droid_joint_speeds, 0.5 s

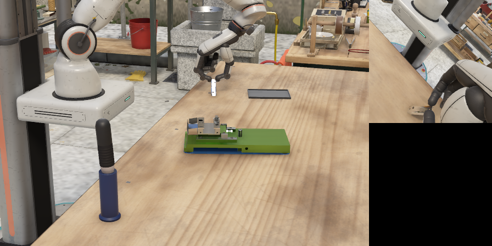R joints -37 39 84 -131 -113 54, 430 319 803, 0 0 -100, -96 -28 0, 2, tips 24 48 155, 26 81 157, 9 62 101, -14 58 90, -30 56 82. Torso joints 412. Base. Camera 963 -1733 1415, -28 90 -34, 95 30 0

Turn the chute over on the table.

[0.11, -0.10, 0.09, 0.12, 0.03, -0.24, 1.00, 0.000, 0.000, 0.000, 0.000, 0.000, 0.000, 0.000, 0.000, 0.000, 0.000, 0.000, 0.000, 0.000, 0.000, 0.000, 0.000, 0.000, 0.000, 0.000]
